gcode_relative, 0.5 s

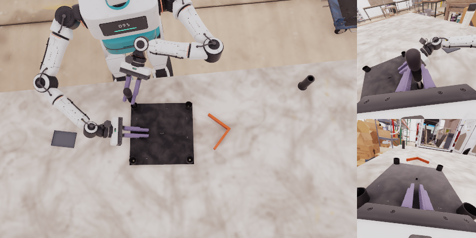R 576 -11 28, 17 92 -36, 98 -18 0, 17. L 442 -49 160, 71 -43 -56, -52 -86 -1, 29. Base. Camera 902 91 1375, -26 5 -96, 20 98 -1

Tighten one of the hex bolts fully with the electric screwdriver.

T2 G91 G1 X-0.3 Y-0.3 Z-10.5 A0.0 B0.0 C0.0 S0.0
